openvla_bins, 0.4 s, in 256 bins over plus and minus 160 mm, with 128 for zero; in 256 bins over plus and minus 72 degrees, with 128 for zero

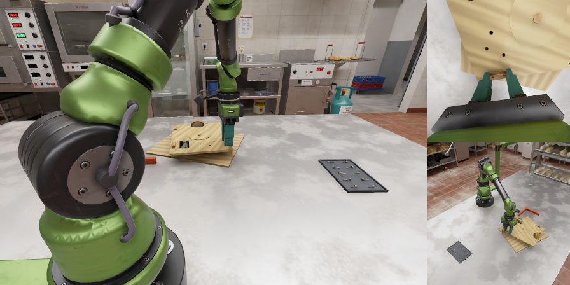R 45 -10 647, 1 91 42, -13 -42 90, 34. Camera 314, -1 -90 -43

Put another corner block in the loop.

128 128 128 128 128 128 132
